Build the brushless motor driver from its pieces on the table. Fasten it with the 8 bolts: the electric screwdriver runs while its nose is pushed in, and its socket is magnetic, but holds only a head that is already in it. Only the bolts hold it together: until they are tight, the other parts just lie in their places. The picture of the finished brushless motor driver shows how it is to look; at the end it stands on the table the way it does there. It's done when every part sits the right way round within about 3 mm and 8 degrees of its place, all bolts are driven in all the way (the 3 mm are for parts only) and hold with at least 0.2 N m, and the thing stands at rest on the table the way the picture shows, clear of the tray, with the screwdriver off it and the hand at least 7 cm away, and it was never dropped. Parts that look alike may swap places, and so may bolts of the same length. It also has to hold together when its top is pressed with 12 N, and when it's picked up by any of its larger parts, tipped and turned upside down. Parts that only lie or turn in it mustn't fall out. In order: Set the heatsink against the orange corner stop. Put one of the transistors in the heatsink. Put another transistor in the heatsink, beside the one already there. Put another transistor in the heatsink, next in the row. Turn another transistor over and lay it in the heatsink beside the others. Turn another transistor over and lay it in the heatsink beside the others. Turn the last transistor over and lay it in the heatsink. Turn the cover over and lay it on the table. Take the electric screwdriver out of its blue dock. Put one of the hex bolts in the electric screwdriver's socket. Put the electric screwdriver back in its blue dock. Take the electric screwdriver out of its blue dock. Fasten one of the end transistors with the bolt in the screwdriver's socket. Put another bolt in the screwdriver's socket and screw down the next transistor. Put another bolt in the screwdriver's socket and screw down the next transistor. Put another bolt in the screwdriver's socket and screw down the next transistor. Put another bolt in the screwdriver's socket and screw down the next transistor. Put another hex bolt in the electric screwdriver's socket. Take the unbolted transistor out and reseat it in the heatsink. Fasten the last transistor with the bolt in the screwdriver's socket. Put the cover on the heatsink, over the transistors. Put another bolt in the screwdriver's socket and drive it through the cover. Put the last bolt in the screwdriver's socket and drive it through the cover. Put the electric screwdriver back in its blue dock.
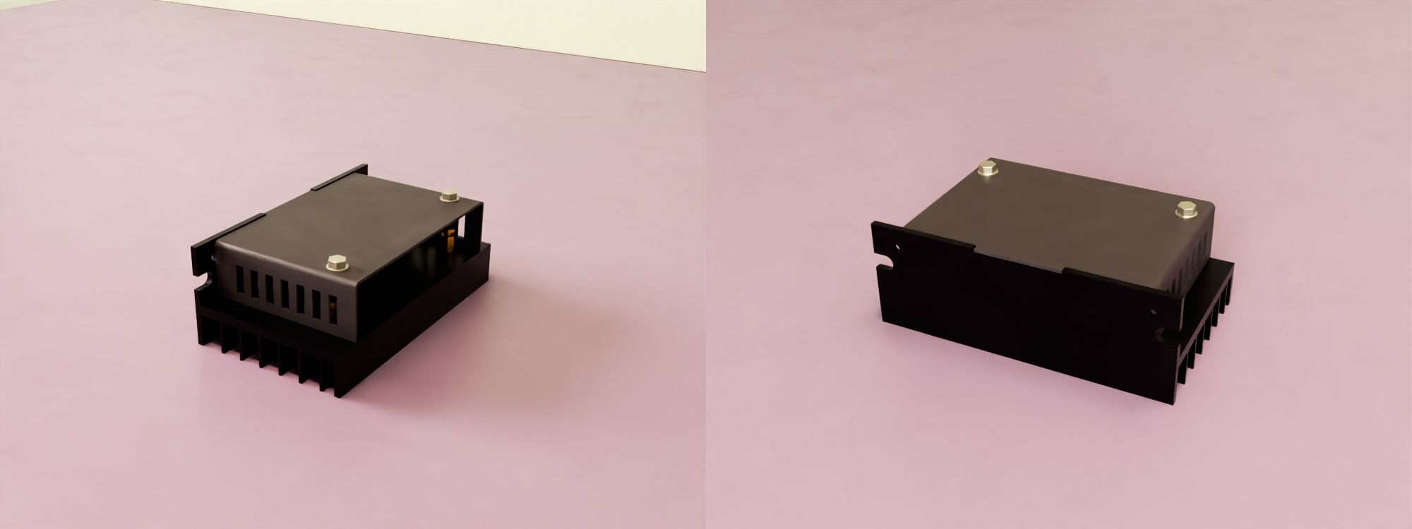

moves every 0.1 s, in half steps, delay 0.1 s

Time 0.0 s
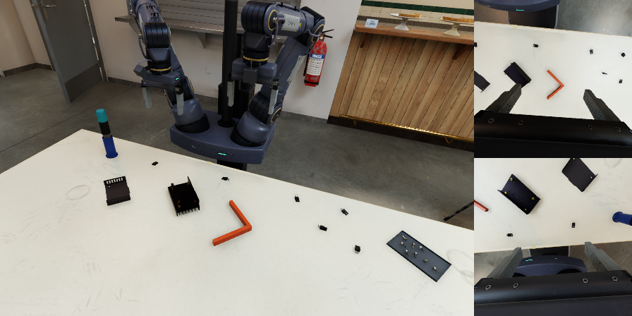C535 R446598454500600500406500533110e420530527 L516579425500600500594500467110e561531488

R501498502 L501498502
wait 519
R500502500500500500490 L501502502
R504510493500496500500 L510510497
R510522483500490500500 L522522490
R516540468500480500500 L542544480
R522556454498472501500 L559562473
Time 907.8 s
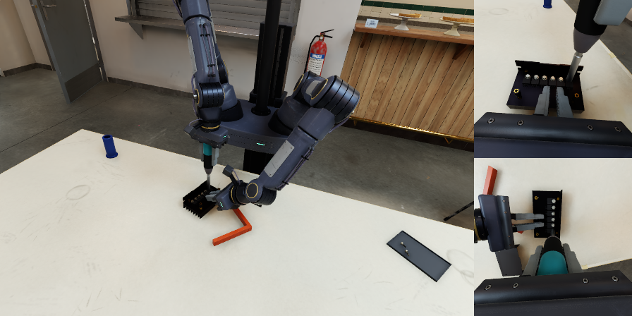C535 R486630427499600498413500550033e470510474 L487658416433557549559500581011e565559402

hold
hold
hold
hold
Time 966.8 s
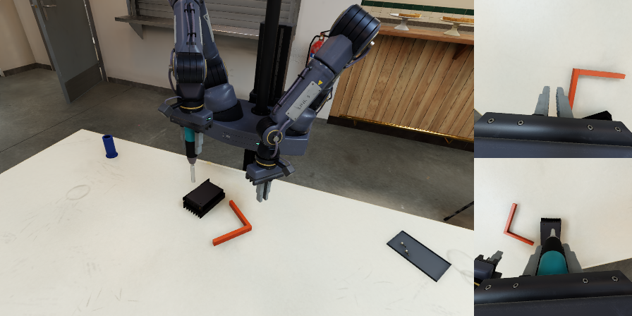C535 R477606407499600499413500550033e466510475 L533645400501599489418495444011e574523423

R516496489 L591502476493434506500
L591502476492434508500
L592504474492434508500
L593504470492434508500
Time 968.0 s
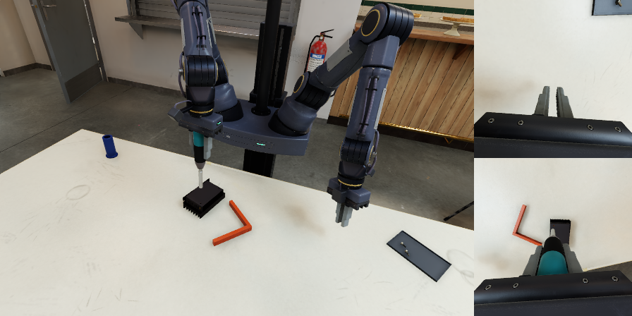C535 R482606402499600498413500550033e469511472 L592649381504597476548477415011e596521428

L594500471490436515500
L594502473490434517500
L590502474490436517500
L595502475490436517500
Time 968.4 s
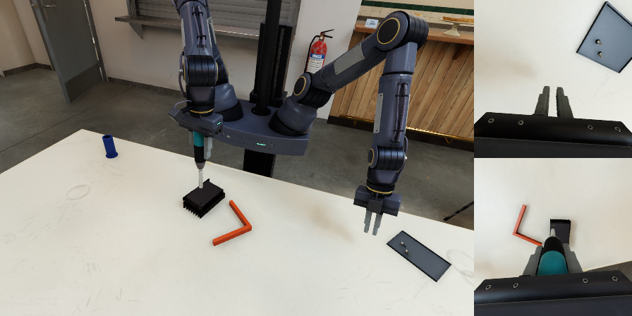C535 R482606402499600498413500550033e469511472 L609650375505596473580480444011e608525429

L593502476490438517500
L594504473489436520500
L581510477491442519500
L570512482492448515500
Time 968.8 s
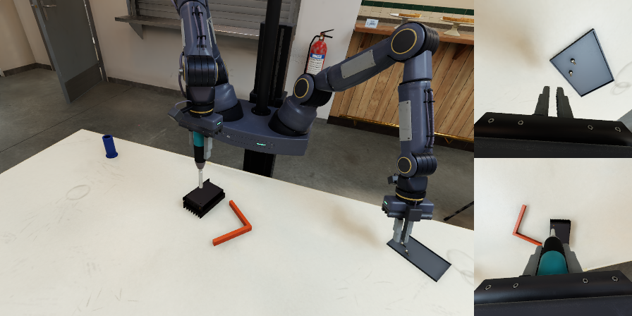C535 R482606402499600498413500550033e469511472 L632651369506595468599492493011e619530431

L543512490494468510500
L519510495
L506506500498498501500
hold
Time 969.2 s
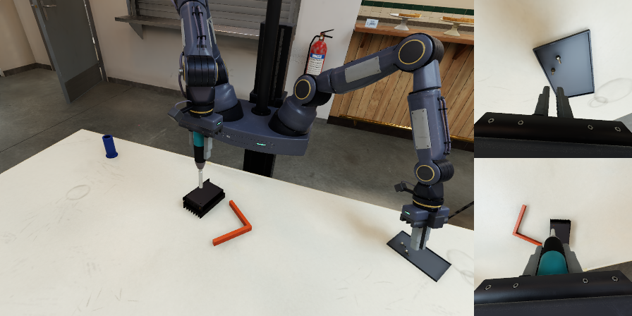C535 R482606402499600498413500550033e469511472 L642654366506594466598500518011e624536430

hold
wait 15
L499498502500500500505
L497504505
L496512507500502500500
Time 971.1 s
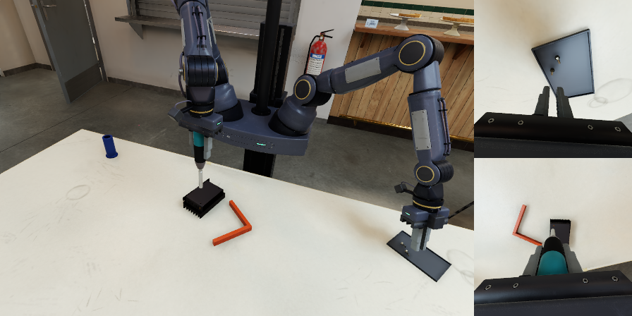C535 R482606402499600498413500550033e469511472 L642654366506594466598500518011e624536430

L493522512500504500500
L492530515500504500497
L493530512
L497522505499502498500
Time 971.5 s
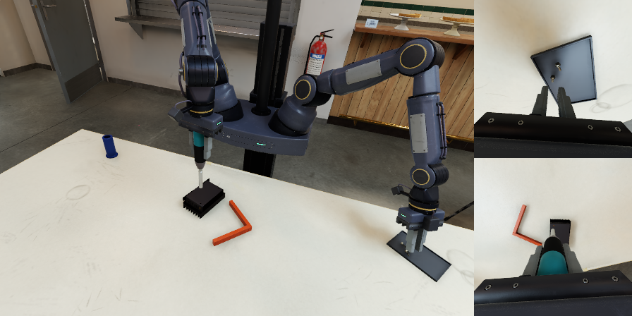C535 R482606402499600498413500550033e469511472 L641658367506594466599500517016e625538429

L499514502499502498507
L499506502500500500500
hold
hold
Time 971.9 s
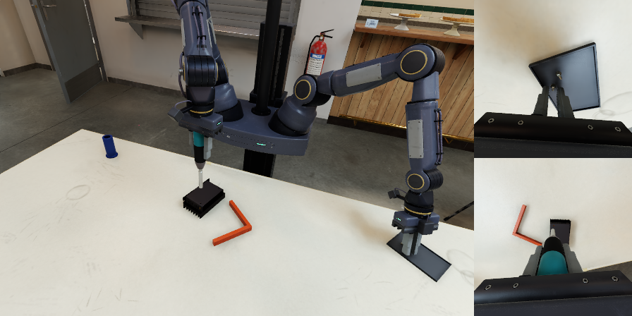C535 R482606402499600498413500550033e469511472 L641663368506594466599499516013e626541428

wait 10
L501498502
L502500501
L505498503
L507498504
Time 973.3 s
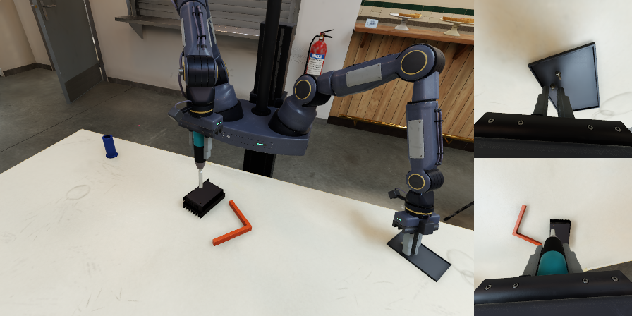C535 R482606402499600498413500550033e469511472 L641663368506594466599500516013e626541428

L509496504
L510498506
L509498504
L507496502500500500503
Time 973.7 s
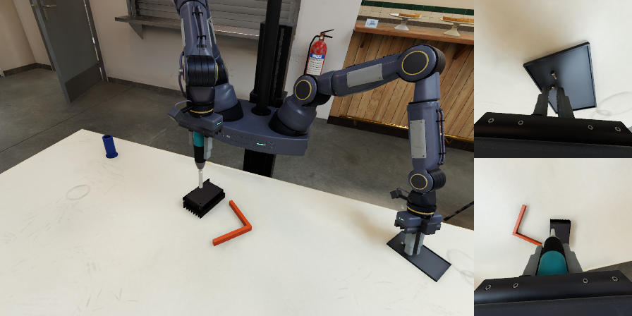C535 R482606402499600498413500550033e469511472 L643663368506594466599500516013e628541429

L505490503
L501482502500506500500
L495478497500520500500
L492476494500528500503
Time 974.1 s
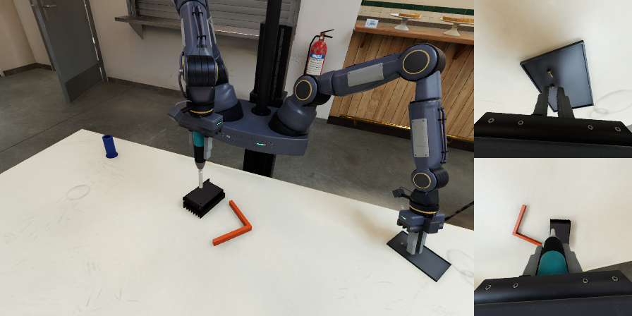C535 R482606402499600498413500550033e469511472 L644661368505594466599500514013e628541430

L495480495498528501495
L497484497498520501500
L498492499500510500500
hold
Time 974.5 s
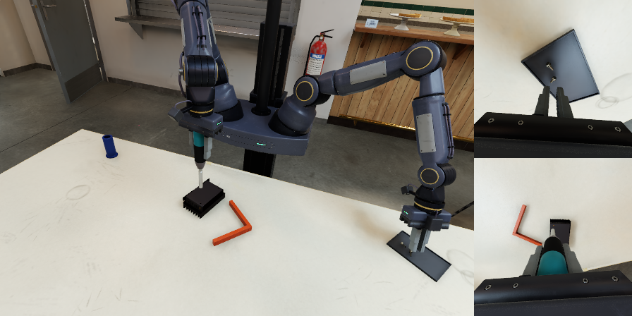C535 R482606402499600498413500550033e469511472 L644658367499594465600500497011e633541435

L499498502
hold
hold
L499498502
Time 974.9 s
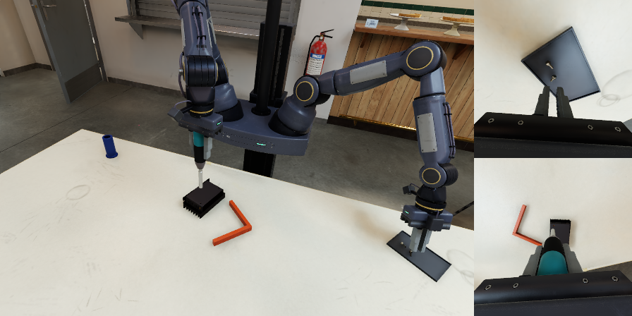C535 R482606402499600498413500550033e469511472 L643657367499594466600500495011e633541435

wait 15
L499498502498504501500
L498500501496512501500
L496502501492522502500
L494506500487536504500
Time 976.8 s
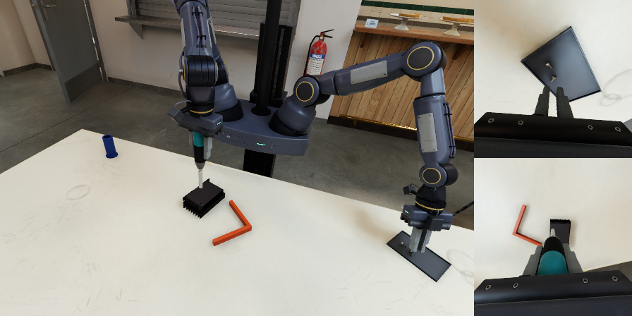C535 R482606402499600498413500550033e469511472 L643657367497594465600500492011e634541436

L494508500483544505500
L496512499484540502500
L496512499486530502500
L496512499
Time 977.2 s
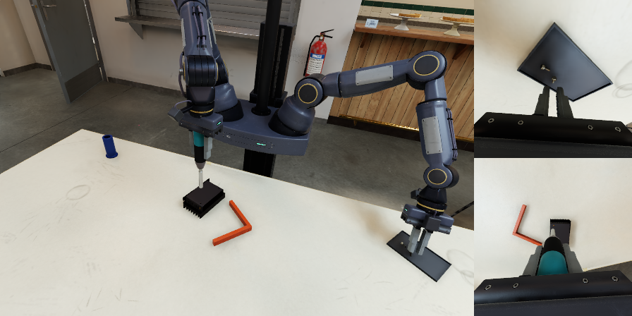C535 R482606403499600498413500550033e469511472 L642660366484590458594500465011e645550445

L499508502
L498502501
L499498502500500500500
hold
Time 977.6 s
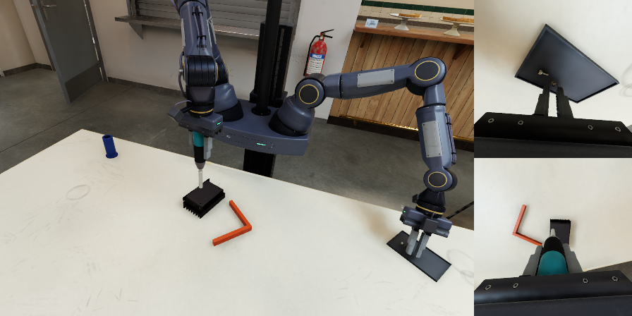C535 R482606402499600498413500550033e469511472 L642662366481588457591500459011e648554446

L499498502
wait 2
L501500502
L501504502
L499506502
L498504501
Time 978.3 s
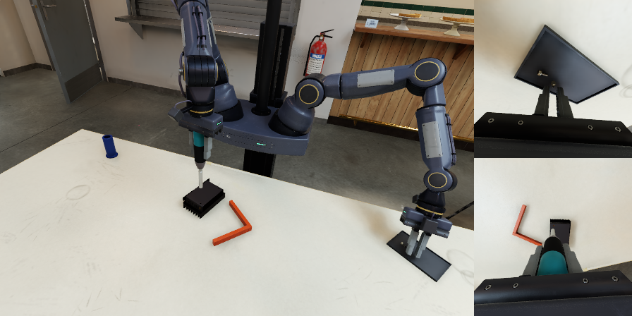C535 R482606402499600498413500550033e469511472 L642663366481588457591500459011e648555446

L498504501
L499504502
hold
L499498502
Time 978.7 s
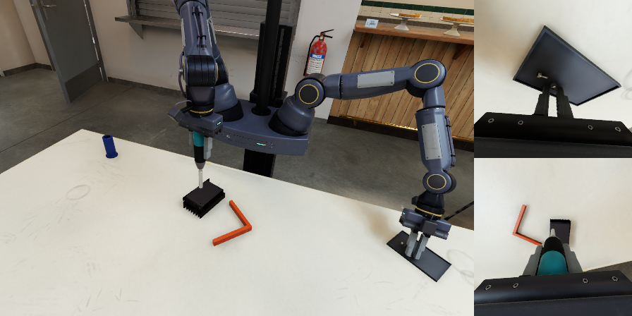C535 R482606402499600498413500550033e469511472 L642664366481588457591500459011e648555446

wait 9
L499498502500500500489
hold
hold
hold
hold
hold
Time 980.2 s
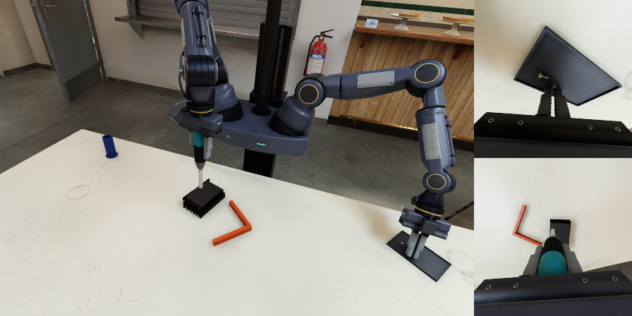C535 R482606402499600498413500550033e469511472 L642664366481588457591500459003e648555446

hold
L499492502
L499486502
L499474502
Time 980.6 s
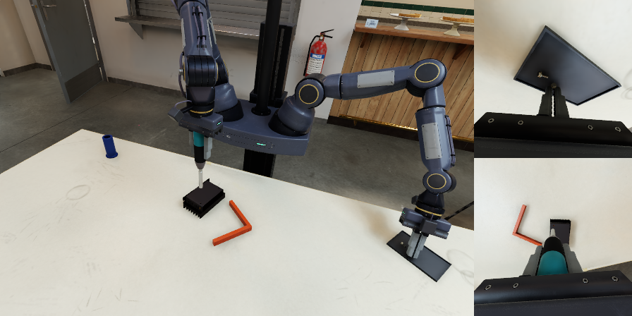C535 R482606402499600498413500550033e469511472 L642663366481588457591500459003e648555446

L501462502
L501460502
L501468502
L501480502
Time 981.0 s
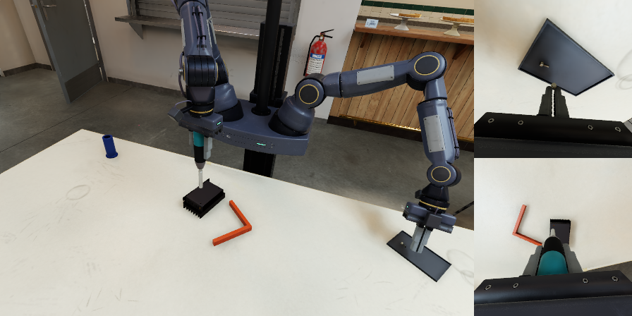C535 R482606402499600498413500550033e469511472 L642656366481588457591500459003e647550447

hold
L499496502
hold
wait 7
L493496504501500502500
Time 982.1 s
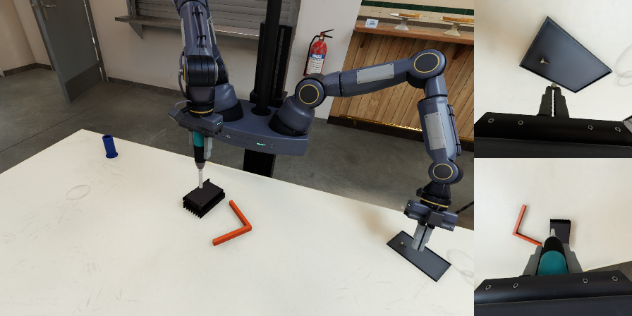C535 R482606402499600498413500550033e469511472 L642655366481588457591500459003e646549448

L483490505503498503500
L457486510509492510500
L428486516518484518500
L402488521525478524500
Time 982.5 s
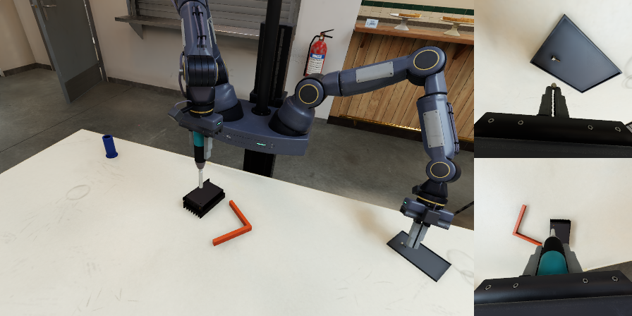C535 R482606402499600498413500550033e469511472 L638654367479589459592504461003e645547447

L387492526532476526500
L382494529534476526500
L382494531534476524500
L381492529535474521500
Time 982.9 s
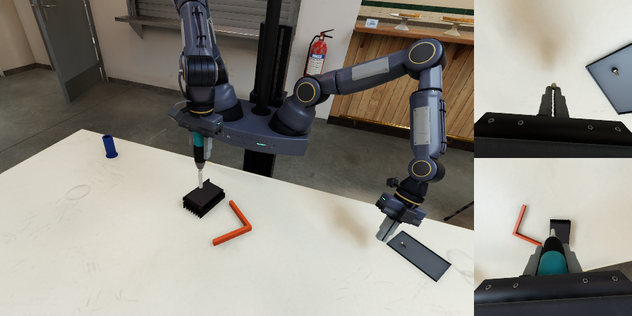C535 R482606402499600498413500550033e469511472 L613652372467591476594529484003e636540440

L385492528535474521500
L383490527536474519500
L387492528536476517500
L385492526538476516500
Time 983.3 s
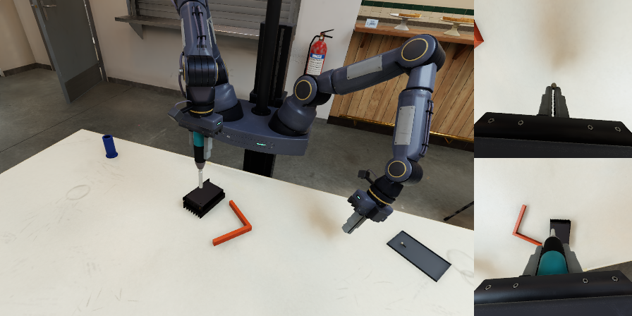C535 R482606402499600498413500550033e469511472 L589651378457590492590543511003e627537432

L391494527539476514500
L389492525541476511500
L389492527541478511500e459516459
L385492528542478509500
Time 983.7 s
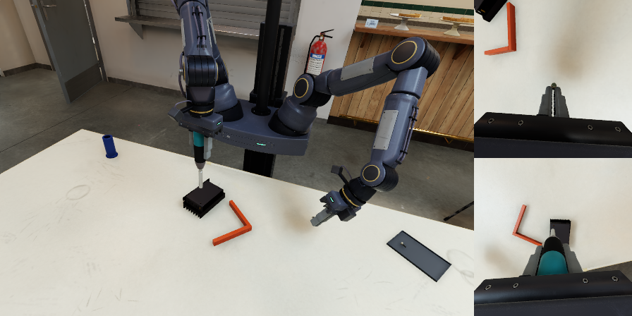C535 R482606402499600498413500550033e469511472 L566650383449586509581544538003e617538423

L385492528541478507500
L387490526541478505500
L388490530543480505500
L385490528544480502500
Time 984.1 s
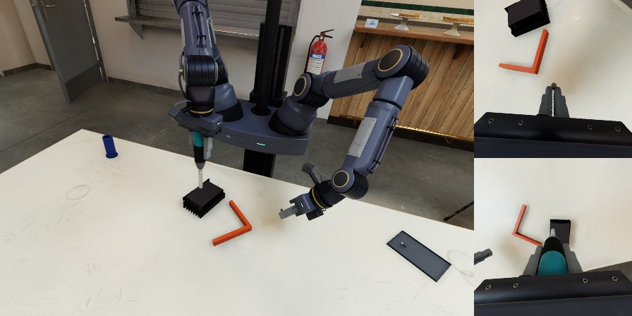C535 R482606402499600498413500550033e469511472 L542648388443578525571532562003e607542415

L383490529546482502500
R505496503500504500500 L388490530544482500500
R517496501500510500500 L395488532543484498500
R535496500500522500500 L404490535531488498500
